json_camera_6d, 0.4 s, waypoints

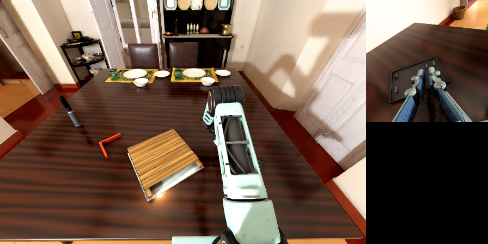R 318 207 740, 64 76 -11, -67 48 -56, 10. Base. Camera 688, 0 -75 -66
{"arm": {"position": [0.318, 0.207, 0.740], "rotation": [0.375, -0.437, -0.818, -0.672, 0.480, -0.565], "gripper": 0.010}, "base": [0.000, 0.000, 0.000]}

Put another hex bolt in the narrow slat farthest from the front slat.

{"arm": {"position": [0.318, 0.215, 0.748], "rotation": [0.376, -0.437, -0.817, -0.667, 0.485, -0.566], "gripper": 0.010}, "base": [0.000, 0.000, 0.000]}
